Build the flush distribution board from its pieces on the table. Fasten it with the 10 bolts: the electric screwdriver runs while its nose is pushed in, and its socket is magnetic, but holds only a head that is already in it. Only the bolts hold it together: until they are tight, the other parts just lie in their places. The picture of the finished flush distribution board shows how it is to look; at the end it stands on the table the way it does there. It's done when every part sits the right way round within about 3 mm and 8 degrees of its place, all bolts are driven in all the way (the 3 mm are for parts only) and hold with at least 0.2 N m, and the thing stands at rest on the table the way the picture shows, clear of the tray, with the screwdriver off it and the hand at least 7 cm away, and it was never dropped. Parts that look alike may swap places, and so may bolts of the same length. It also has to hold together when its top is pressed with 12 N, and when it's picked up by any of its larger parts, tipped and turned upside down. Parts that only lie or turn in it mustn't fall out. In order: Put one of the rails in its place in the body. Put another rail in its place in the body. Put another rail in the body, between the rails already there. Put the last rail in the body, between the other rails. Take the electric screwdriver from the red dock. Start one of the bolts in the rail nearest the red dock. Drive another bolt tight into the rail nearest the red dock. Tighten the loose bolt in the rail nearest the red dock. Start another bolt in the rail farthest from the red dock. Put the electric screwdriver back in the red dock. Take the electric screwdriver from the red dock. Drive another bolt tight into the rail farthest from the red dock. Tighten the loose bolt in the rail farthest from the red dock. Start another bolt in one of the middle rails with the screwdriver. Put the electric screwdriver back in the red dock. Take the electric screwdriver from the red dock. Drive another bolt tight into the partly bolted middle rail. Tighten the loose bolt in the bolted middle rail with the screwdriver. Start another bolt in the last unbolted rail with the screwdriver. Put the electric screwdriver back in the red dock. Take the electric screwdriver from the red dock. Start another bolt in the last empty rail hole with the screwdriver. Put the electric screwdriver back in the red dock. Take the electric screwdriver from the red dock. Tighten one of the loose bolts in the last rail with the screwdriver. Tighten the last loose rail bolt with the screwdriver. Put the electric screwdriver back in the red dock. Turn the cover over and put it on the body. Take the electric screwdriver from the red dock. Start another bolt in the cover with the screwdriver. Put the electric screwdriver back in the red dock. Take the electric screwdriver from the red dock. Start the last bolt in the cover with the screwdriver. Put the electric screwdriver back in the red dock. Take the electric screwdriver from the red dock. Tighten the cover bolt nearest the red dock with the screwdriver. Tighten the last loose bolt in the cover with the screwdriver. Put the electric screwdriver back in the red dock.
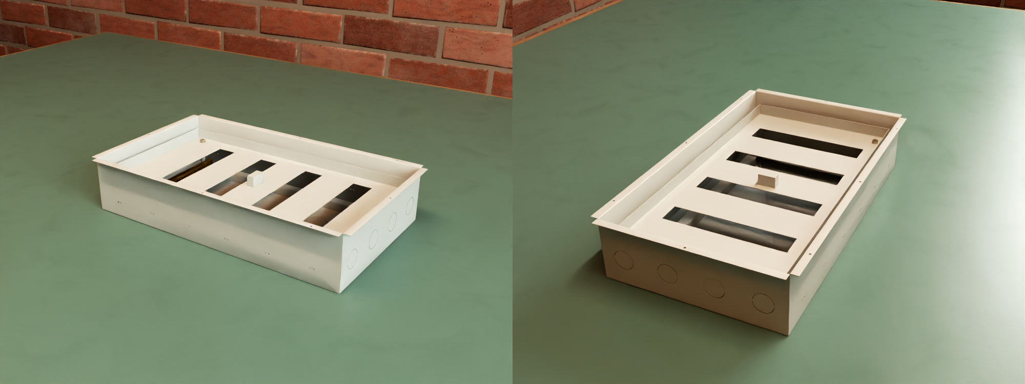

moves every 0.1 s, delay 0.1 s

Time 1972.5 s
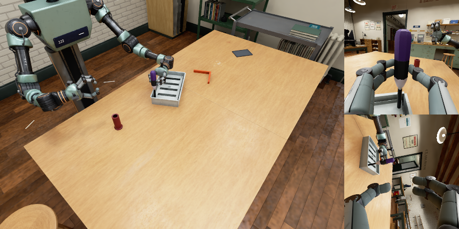C546 R407650447587495549503401485040t500471629i512528631m488528631e298675469 L471678492463495407407500537024t500520645i512479646m488479646e424667586

hold
hold
hold
hold
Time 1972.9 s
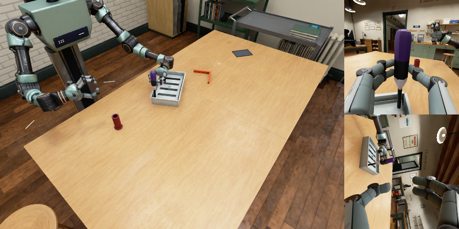C546 R407650447587495549503401485040t500471629i512528631m488528631e298675469 L471678492463495407407500537024t500520645i512479646m488479646e424667586

hold
L499501501
L499500500
L499499501
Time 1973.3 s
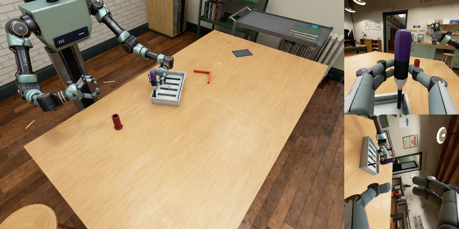C546 R407650447587495549503401485040t500471629i512528631m488528631e298675469 L471678492463495407407500537024t500520645i512479646m488479646e424667586

L499498501
hold
L499500501
hold
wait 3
